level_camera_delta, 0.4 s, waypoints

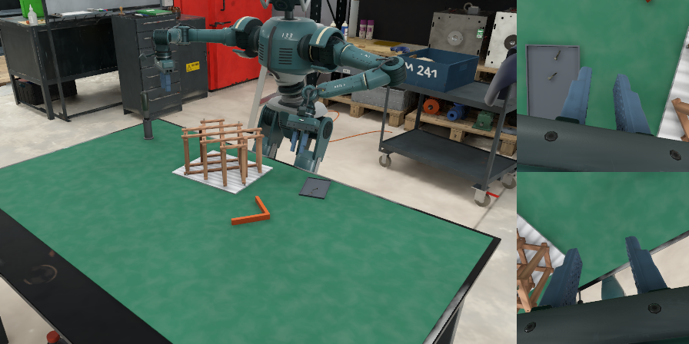R -394 541 1908, -1 100 0, -49 0 87, 46. L 147 666 1532, -23 88 -42, -87 1 50, 24. Base. Camera 821, 0 44 90, 100 -1 0

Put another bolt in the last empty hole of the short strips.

R500500500 L556619445461527530500 B500500500
